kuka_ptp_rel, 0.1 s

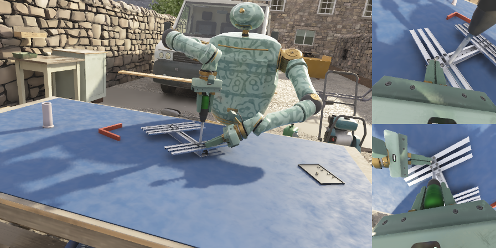R joints 113 13 -106 75 -104 95 -7, 563 -49 181, 0 0 -100, 62 -78 0, 34. L joints 68 26 -77 73 -78 38 -69, 598 -5 51, 23 -83 -50, -96 -27 0, 2. Torso joints 259. Base. Camera 1591 231 457, -90 -31 -31, -35 93 9

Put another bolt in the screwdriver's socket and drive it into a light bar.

R: PTP_REL {A1 -0.04, A2 -0.02, A3 -0.01, A4 -0.12, A5 0.02, A6 0.00, A7 -0.10}
R: GRIP(24.5)
L: PTP_REL {A1 -0.05, A2 -0.22, A3 0.05, A4 -0.35, A5 0.08, A6 0.08, A7 -0.26}
L: GRIP(0.0)
